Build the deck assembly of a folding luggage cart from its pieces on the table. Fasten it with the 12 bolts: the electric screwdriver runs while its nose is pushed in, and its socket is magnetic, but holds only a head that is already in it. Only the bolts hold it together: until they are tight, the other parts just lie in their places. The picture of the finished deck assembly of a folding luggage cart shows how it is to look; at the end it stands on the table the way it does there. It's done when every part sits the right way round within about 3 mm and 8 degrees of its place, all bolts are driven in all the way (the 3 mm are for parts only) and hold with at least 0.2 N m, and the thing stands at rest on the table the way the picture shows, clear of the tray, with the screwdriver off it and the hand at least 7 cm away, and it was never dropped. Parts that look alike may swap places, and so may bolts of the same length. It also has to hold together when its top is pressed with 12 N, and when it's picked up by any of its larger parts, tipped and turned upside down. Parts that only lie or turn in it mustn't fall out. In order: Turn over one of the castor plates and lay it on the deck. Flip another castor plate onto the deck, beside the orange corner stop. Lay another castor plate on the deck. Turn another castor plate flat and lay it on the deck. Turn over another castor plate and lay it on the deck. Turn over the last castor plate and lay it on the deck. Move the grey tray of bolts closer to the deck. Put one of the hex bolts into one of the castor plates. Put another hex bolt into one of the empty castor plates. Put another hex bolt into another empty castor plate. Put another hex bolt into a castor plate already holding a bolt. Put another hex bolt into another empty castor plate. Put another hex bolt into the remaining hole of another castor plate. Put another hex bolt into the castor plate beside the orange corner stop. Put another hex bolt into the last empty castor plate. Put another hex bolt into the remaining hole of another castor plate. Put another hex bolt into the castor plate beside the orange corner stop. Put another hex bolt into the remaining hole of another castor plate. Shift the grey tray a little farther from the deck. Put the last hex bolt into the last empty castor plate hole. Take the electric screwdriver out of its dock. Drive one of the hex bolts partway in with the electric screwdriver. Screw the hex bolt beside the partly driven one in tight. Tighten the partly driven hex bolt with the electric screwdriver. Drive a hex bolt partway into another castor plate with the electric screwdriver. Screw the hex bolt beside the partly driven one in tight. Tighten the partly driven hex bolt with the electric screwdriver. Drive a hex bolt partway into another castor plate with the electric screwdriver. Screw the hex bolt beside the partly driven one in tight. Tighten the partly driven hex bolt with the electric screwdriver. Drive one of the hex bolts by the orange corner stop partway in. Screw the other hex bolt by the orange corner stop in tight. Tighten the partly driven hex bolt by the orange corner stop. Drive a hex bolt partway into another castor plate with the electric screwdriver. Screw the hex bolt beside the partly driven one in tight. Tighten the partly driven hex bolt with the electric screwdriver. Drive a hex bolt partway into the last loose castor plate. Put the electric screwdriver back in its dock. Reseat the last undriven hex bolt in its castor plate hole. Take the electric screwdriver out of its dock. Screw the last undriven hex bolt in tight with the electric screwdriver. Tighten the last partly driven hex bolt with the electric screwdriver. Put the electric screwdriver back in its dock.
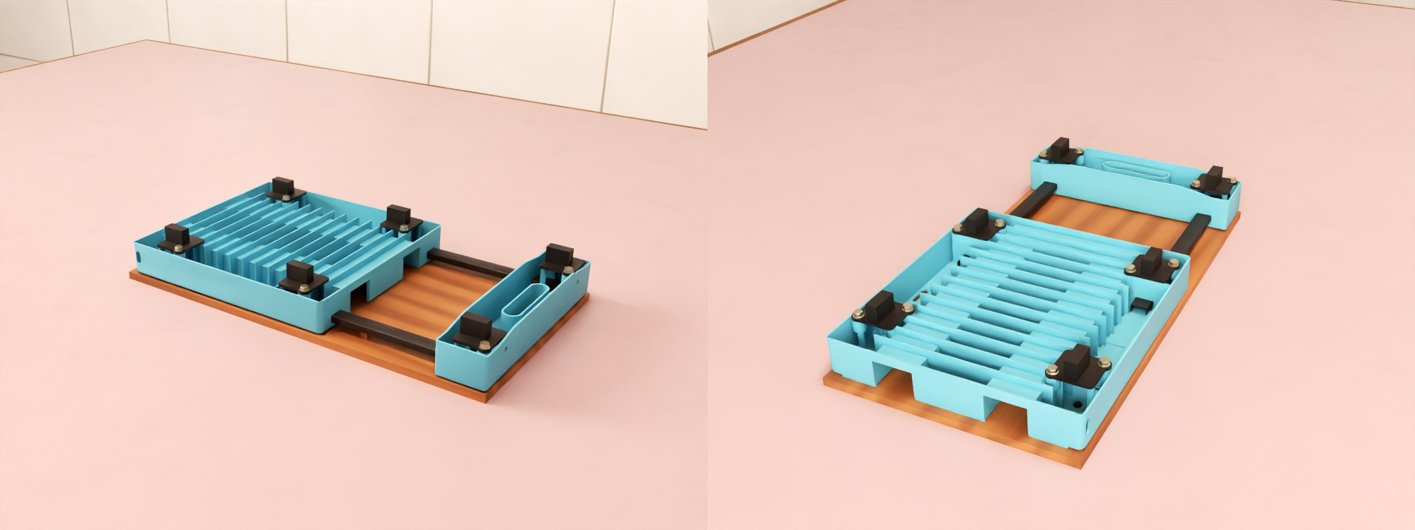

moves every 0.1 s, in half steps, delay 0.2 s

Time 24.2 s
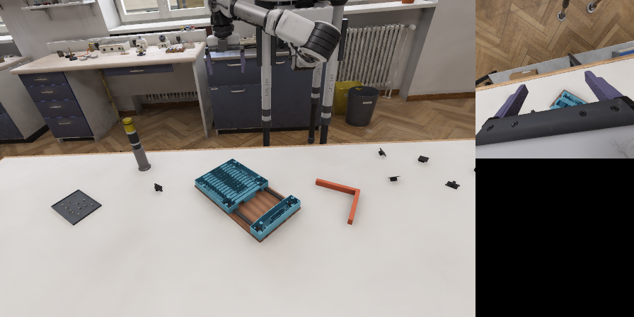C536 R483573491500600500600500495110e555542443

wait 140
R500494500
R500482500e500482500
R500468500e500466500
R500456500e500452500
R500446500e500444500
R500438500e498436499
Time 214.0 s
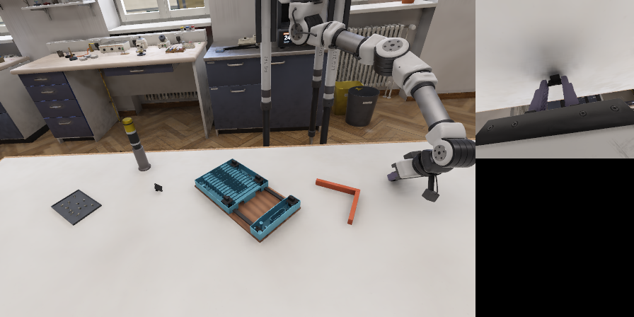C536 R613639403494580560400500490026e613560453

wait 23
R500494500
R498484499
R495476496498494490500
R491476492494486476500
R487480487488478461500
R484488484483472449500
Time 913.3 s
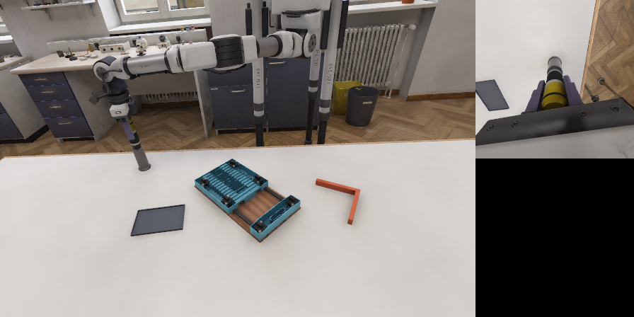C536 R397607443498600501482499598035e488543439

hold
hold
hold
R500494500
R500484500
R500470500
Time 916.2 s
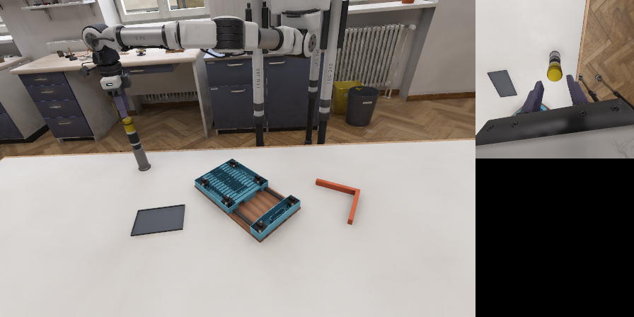C536 R400586443499600500482500598030e492532438

R590532489500490500500
R598534488501484498500
R600534490501480498500
R599534491501476498500
R597534490501474498500
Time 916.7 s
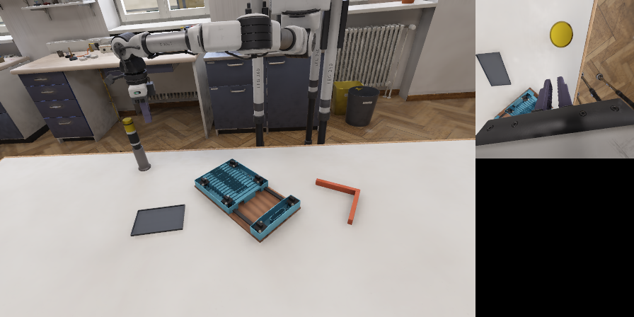C536 R422594440499600500473500596012e514531423

R598536488501474498500
R598536488501474498500
R598536488501472498500
R597536490501472498500
R596538492501472498500
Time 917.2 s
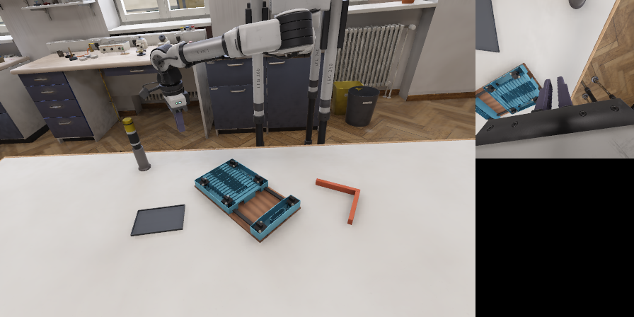C536 R448604438499600500451500587012e537530416

R596540492501472498500
R595544493501474498500
R593546492501474498500
R583546491500478497500
R570546491498482499500
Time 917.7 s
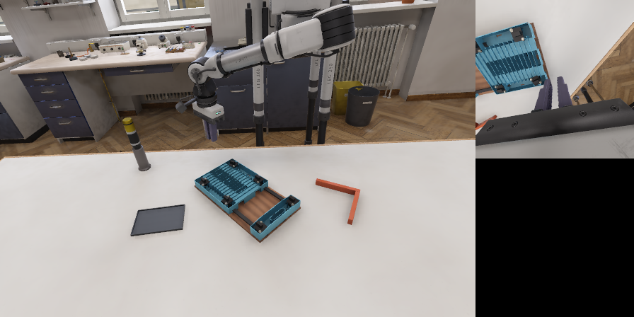C536 R473615435500600500431499572012e560530415

R551538496500488500500
R535526498500492500500
R517514499
R506506500
hold
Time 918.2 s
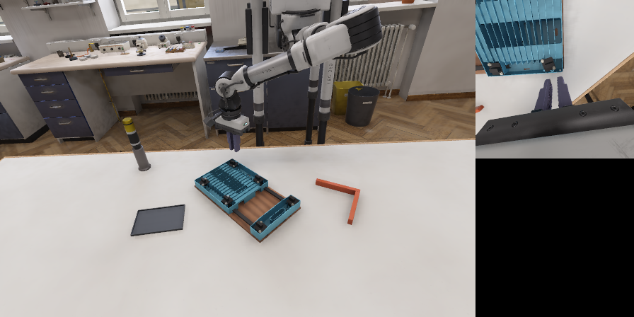C536 R488624434500600500422500563012e570532416

hold
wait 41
R500500500500498500500
R496504499500490500500
R490510497500480500500
R485520496501470498500
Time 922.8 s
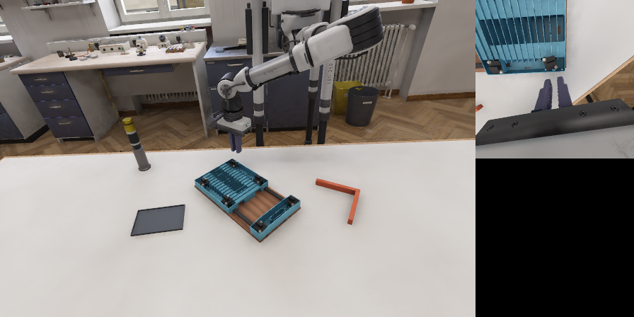C536 R488625434500600500420500560012e570532416

R484530494503464500500
R488532495502476501500
R496530499499490502500
R500520500
R500512500500500500500
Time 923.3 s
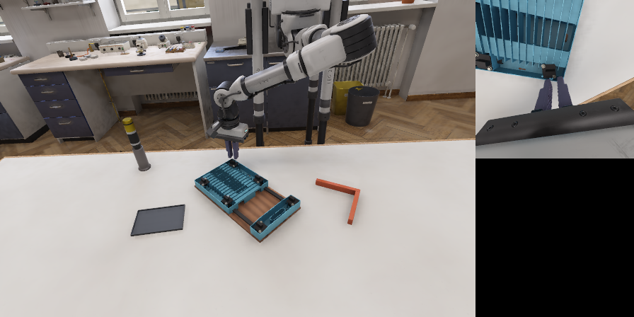C536 R485632433500600501409500542012e566537414

R500508500
R500506500500500500488
hold
hold
hold
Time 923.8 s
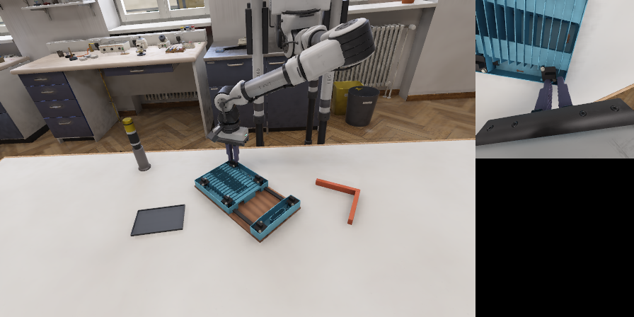C536 R485634433500600501409500541012e565538414

hold
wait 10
R499496502
R499494502
R500494500
R500494500
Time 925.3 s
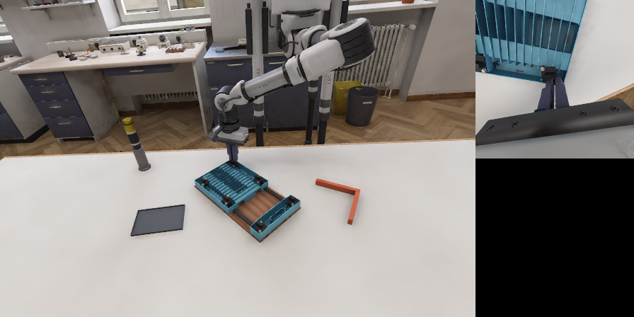C536 R485633433500600501409500542005e565538414

R500494500
R500496500
R500496500
hold
hold
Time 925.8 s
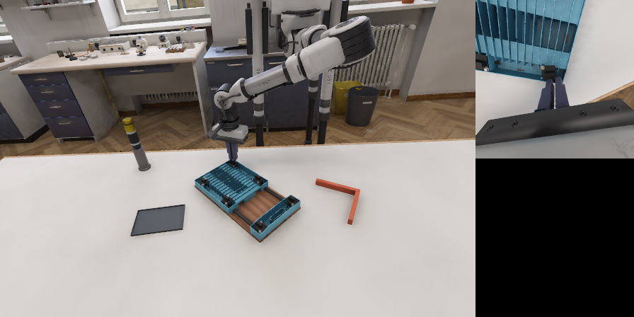C536 R485632433500600501409500542005e566537414

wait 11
R500502500
hold
hold
hold
hold
hold
hold
hold
hold
hold
R500498500
hold
hold
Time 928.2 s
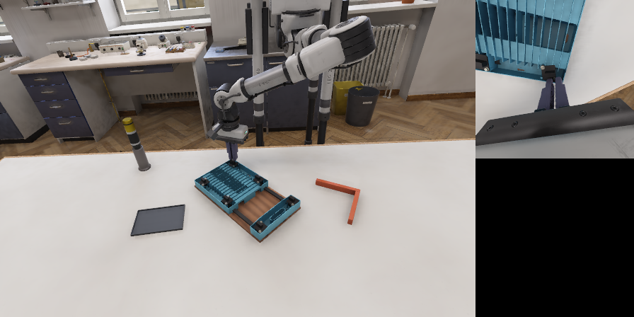C536 R485632433500600501409500542005e566537414

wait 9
R500502500
hold
hold
hold
hold
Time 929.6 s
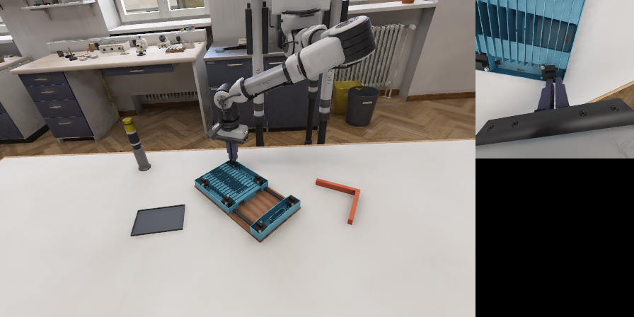C536 R485632433500600501409500542005e566537414

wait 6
R501500498500504500500
R501500498500508500500
R503500500500510500500
R503500500500510500500
R506500500500510500500
R506500500500512500500
R504500501500514500500
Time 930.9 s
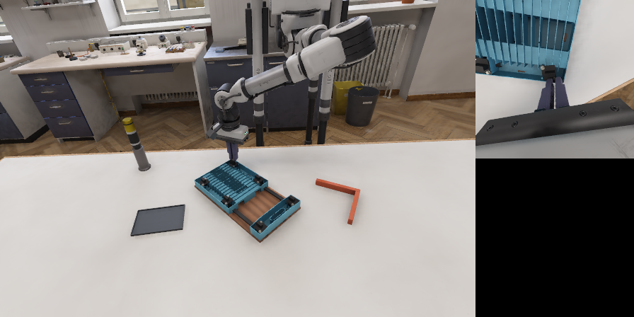C536 R485632433500600501412500548005e566537414

R503500500500516500500
R504502498500516500500
R506502500500516500500
R506502500501512498500
hold
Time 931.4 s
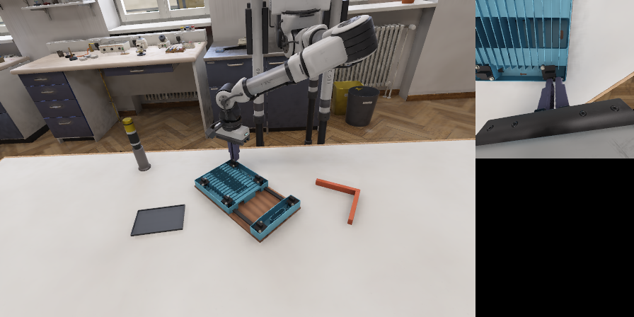C536 R486632432500600501420499560005e567537415

R500502500
hold
hold
hold
R500502500
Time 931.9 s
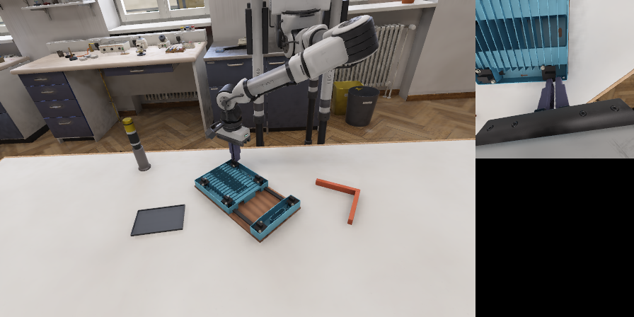C536 R487632432500600501422500563005e567537415

hold
hold
hold
hold
hold
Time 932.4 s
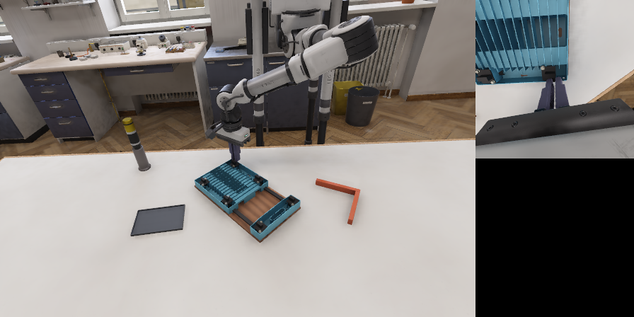C536 R487633432500600501422500563005e567537414

hold
R500500500500500500515
R500500500500500500506
hold
hold
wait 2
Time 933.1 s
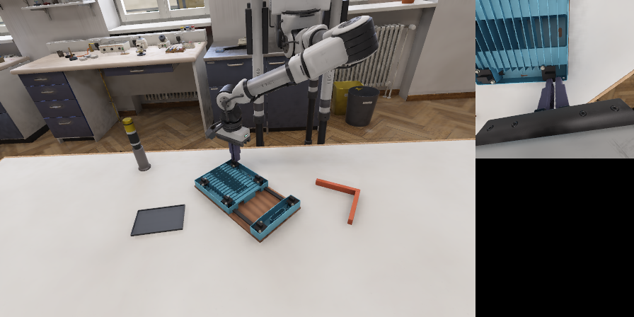C536 R487633432500600501422500563010e567537414

hold
hold
hold
hold
hold
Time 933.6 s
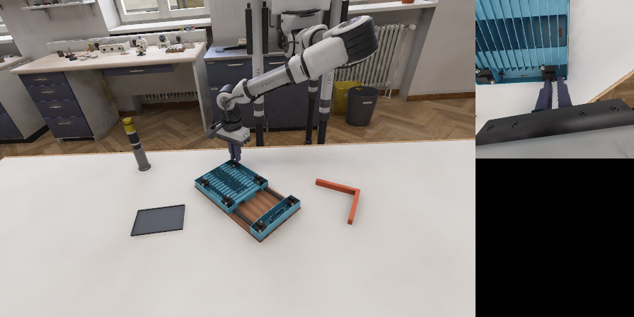C536 R487633432500600501422500563011e567537414

hold
hold
hold
hold
hold
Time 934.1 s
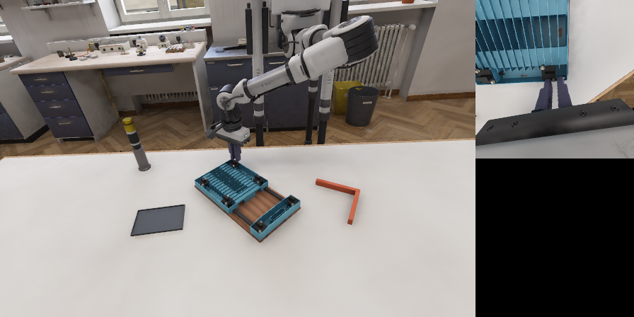C536 R487633432500600501422500563011e567537414

hold
hold
hold
hold
hold
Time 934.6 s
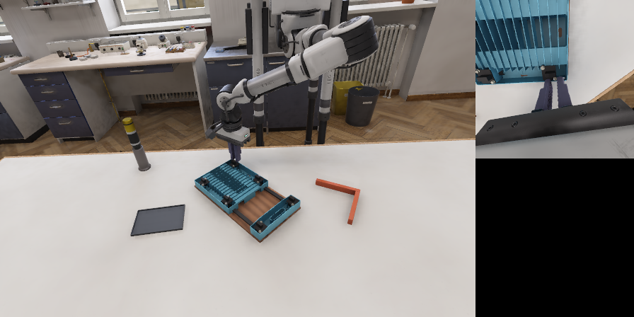C536 R487633432500600501422500563011e567537414

hold
hold
hold
hold
hold
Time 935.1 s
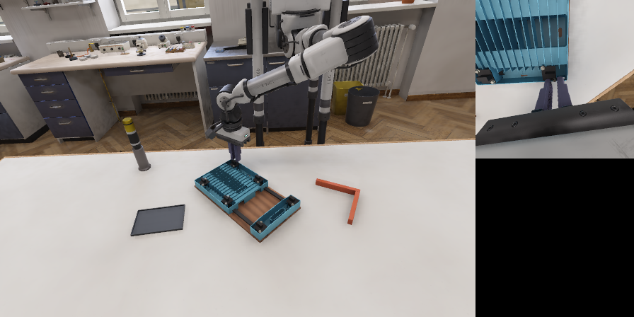C536 R487633432500600501422500563011e567537414

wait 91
R500498500
R500490500
R500480500500500500540
R500464500500500500540
R497446500500500500540
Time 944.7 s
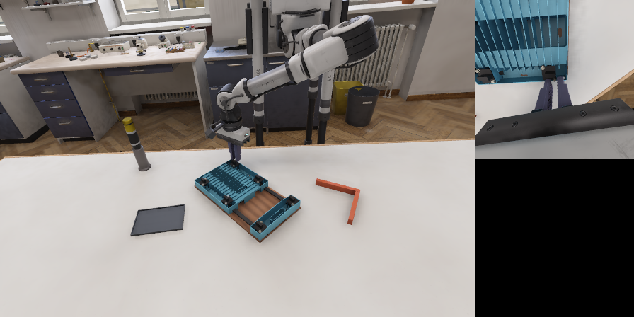C536 R487631432500600501422500563011e568536415

R492426501500500500540
R483412501500500500526
R472406502500504500500e494472508
R459406505500510500500e483496499
R447414508500514500500
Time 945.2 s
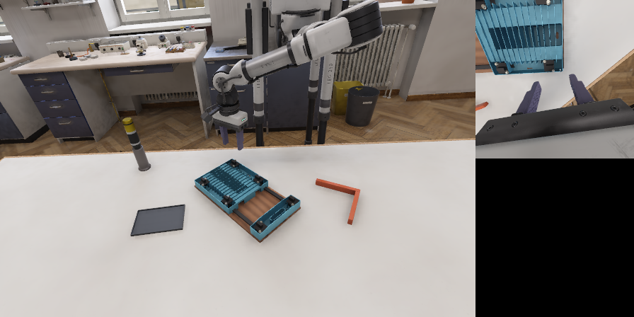C536 R484613433500600501422500563060e569527417

R435422509500518500500
R421432510500520500500
R413442511500522500500
R407452511500524500500
R404460511500524500500
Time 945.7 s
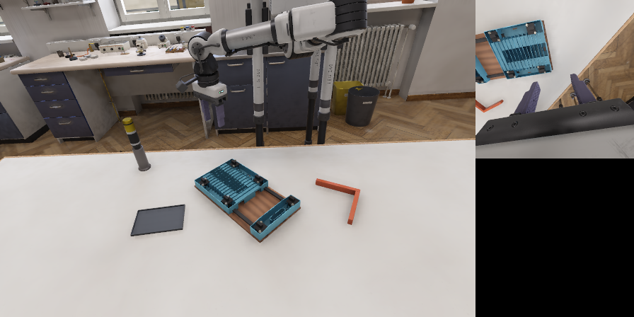C536 R468592435500600501433500574060e553523417

R400468510500522500500
R400474510499522502500
R399482512499524502500
R396488515499524502500
R395496514500524500500
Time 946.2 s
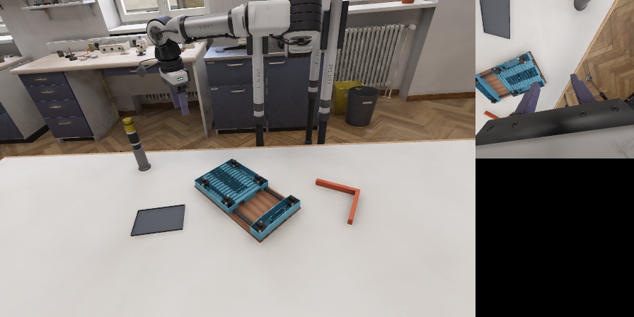C536 R442583438500600501450500587060e528523421

R394502511499522502500
R396506509499522502500
R397508511499522502500
R406512510499520502500
R417514509499518502500
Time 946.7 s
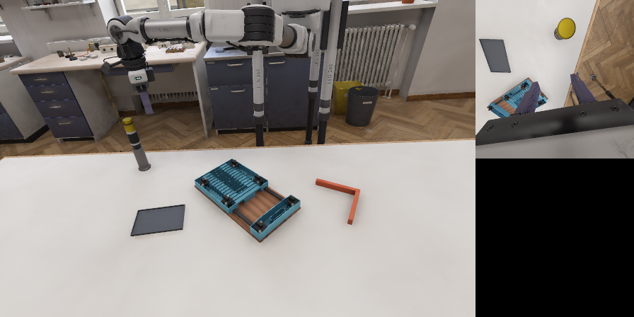C536 R414582441501600501469499595060e501529432

R438514505499512502500
R459510502499508502500
R480506499
R493502499
hold
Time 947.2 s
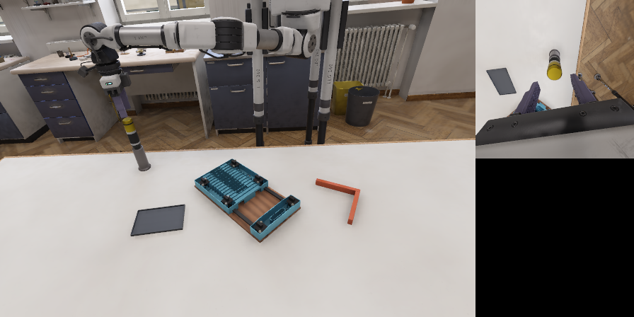C536 R397585443501600501482499598060e487533443

hold
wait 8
R500502500
R500506500
R498514499
R498526499
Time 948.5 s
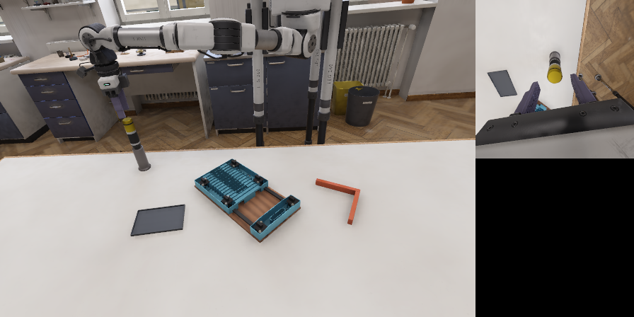C536 R397585443500600500481500598060e487534442

R498538499
R500548500
R500556500
R500556500
R501552498
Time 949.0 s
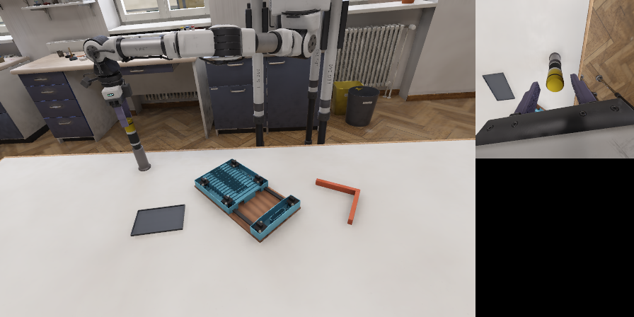C536 R397596443500600500481500598060e487539441

R500544497
R501534498
R500524500
R499516502
hold
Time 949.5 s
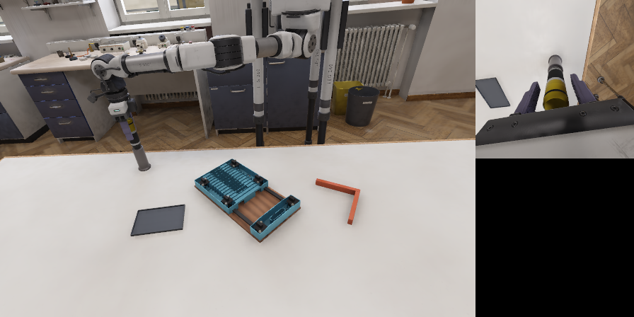C536 R397607443500600500481500598060e487544440

hold
R501500498500500500460
R501500498500500500460
R500500500500500500460
hold
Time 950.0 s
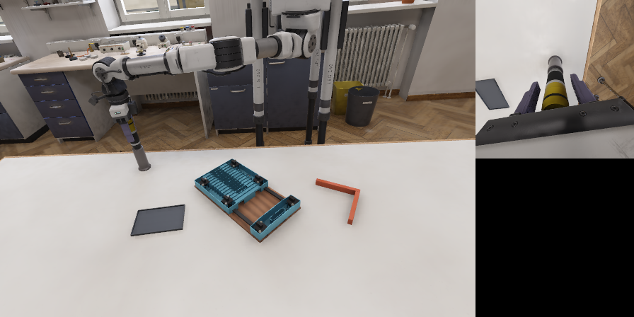C536 R397608443500600500481500598060e487544440

hold
hold
R500500500500500500460
R500500500500500500464
hold
hold
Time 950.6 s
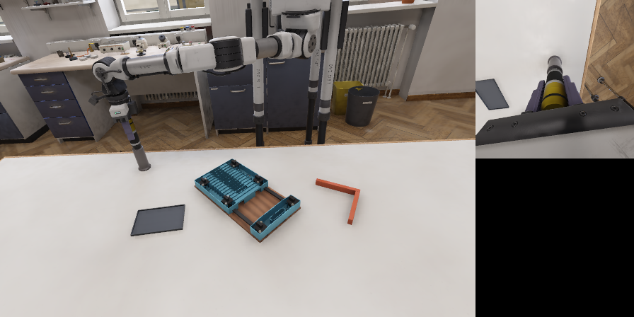C536 R397608443500600501482499598033e487544440

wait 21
R501498498
R501490498
R501478498
R500460500
R500442503
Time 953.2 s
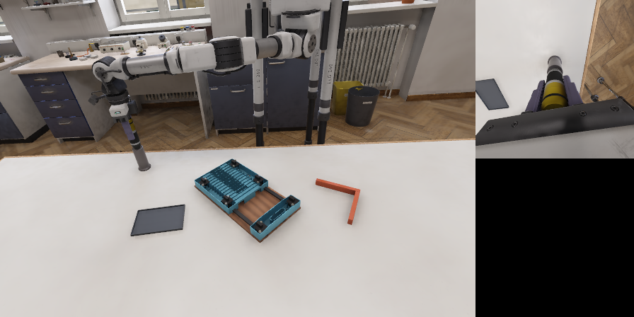C536 R397606443500600500481500598033e487543440

R499422502
R503412500
R514412493500494500500
R528424482500482500500
R552454466500466500500
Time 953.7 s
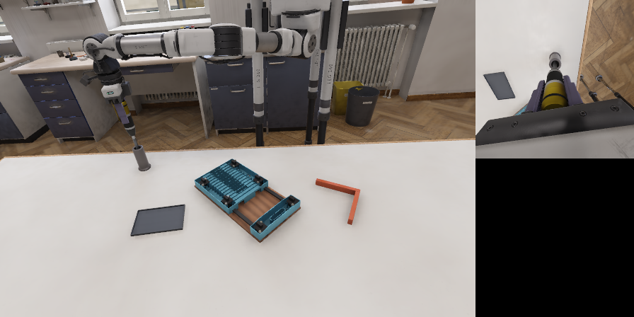C536 R398587443500600500480500598033e488534441

R571486455500454500500
R571504455500456500500
R559510464500464500500
R539508475501474498500
R524506484501484498500
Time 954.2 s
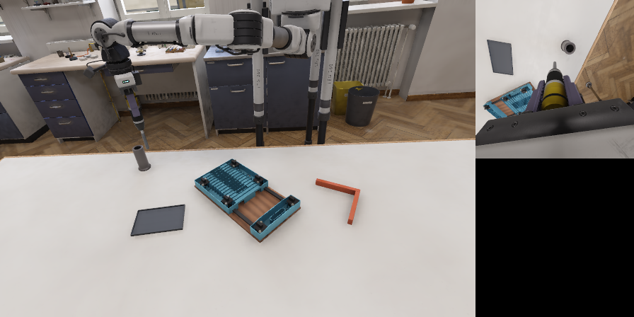C536 R413583433500600500448500585033e504529430

R512502492
hold
hold
hold
hold
hold
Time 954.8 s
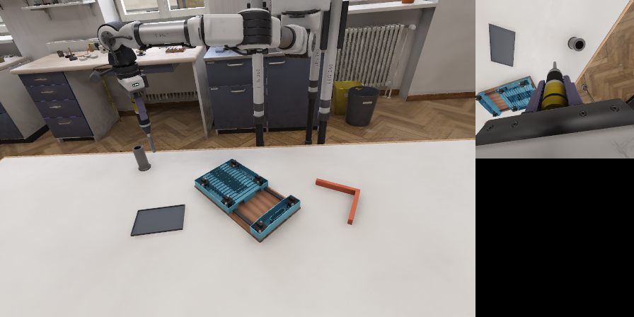C536 R417584430500600500442500582033e507529428

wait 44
R503498500
R511500499
R524500499
R544502500500502500500
R562502500500506500500
R581504500500518500500
R594506500500530500500
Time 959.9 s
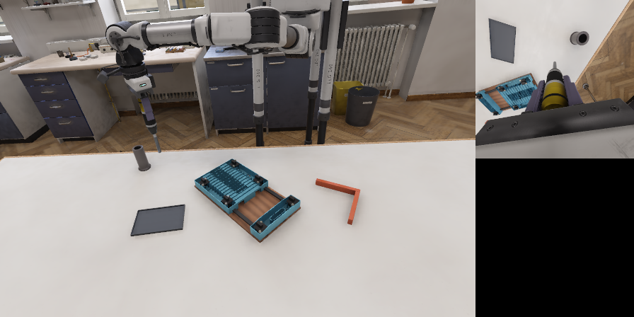C536 R425584430500600500444500583033e516527424

R599508500501540498500
R601508501501546498500
R600506503501550498500
R601506501500554497500
R601508501500556497500
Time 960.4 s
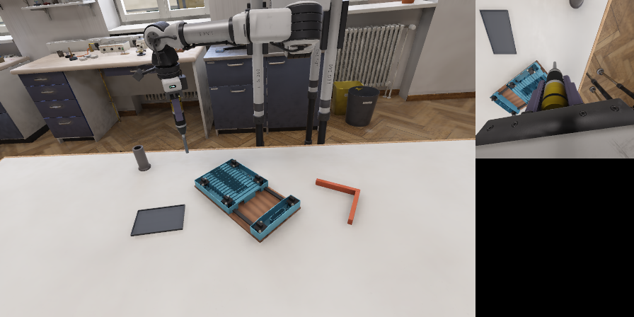C536 R451587430500600500477500597033e541527417

R599510500501556498500
R597514500501554498500e596528497
R594516500501552498500
R582518501501546498500
R567516501501536498500
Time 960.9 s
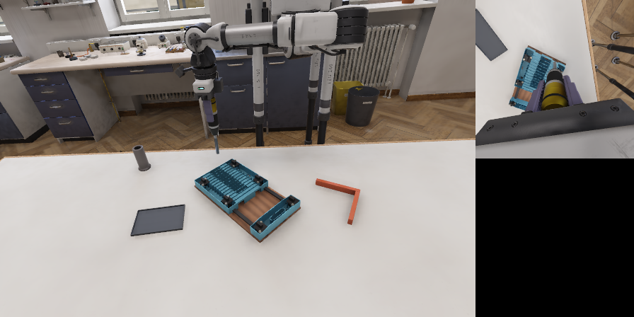C536 R477590430500600499526501597033e566532416

R547514500501524498500
R528510500501514498500
R513504500
R504500501
hold
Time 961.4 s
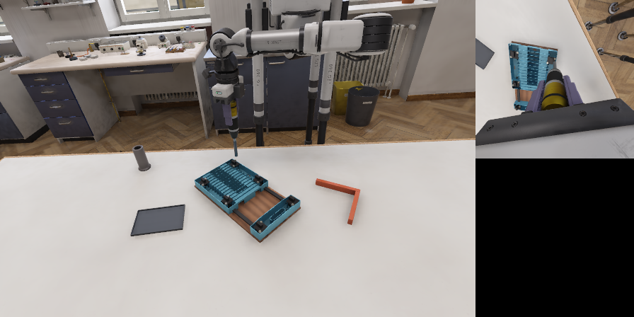C536 R488594430501600500545499589033e577535417

hold
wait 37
R497502500
R495506503
R489512507
R488516508
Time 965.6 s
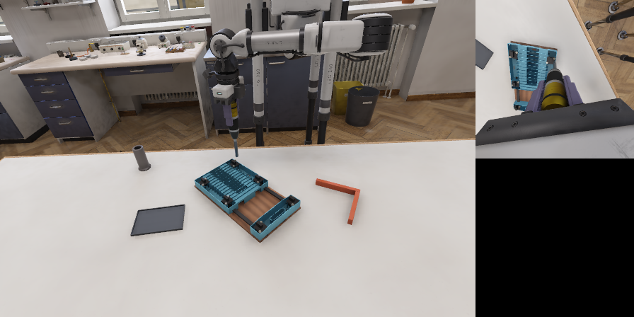C536 R488595431501600500545499590033e576536417

R491516505499500502500
R497512503
R502508501
R500504500
hold
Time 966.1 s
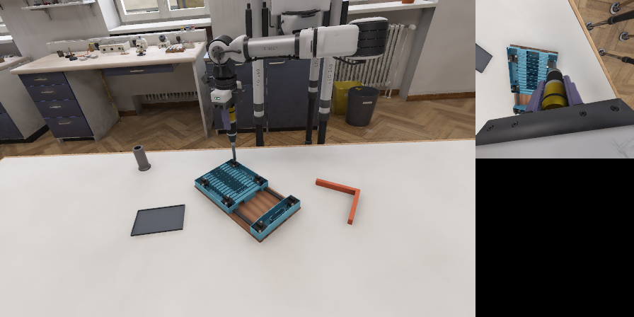C536 R486599432501600500544500590033e575537416

R500500500
hold
hold
hold
hold
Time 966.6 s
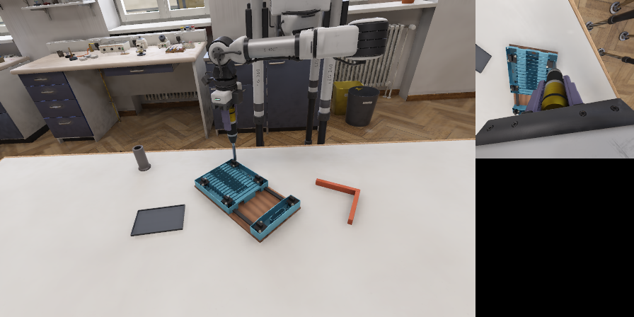C536 R486599432501600500545500590033e574537416

hold
R498500499500496500500
R498500499500478500500
R498500499500454500500
R498500499499430502500
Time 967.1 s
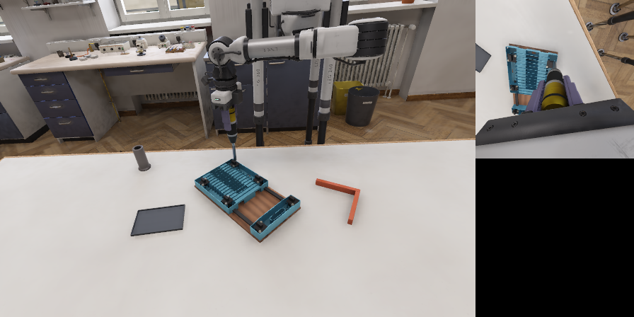C536 R486599432501600500539499592033e574537416

R500500500499414502500
R501500498498406499500
R501500498501408498500
R501500498501414498500
R501500498498430499500e499488502
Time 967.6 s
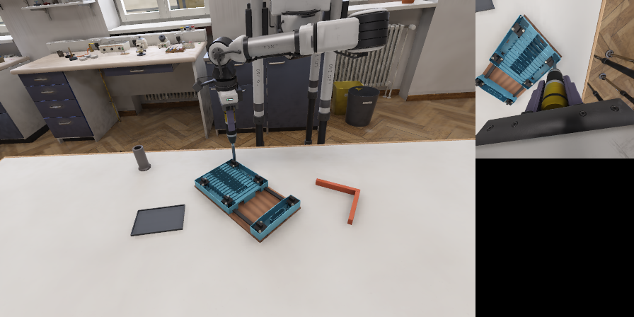C536 R485599432500600501465500594033e574532417

R502500501498460499500
hold
R500498500
hold
hold
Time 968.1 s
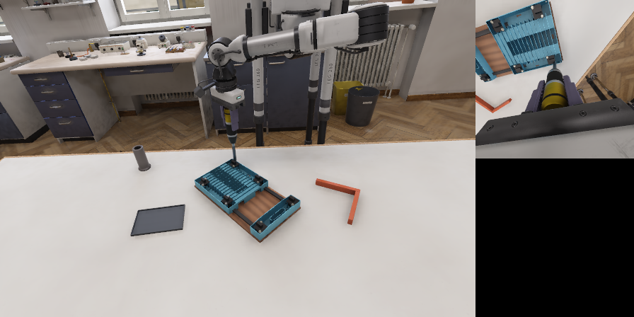C536 R486599432501600500436500577033e574530418

hold
hold
R500500500
R500502500
R500504500500506500500
R500508500500528500500
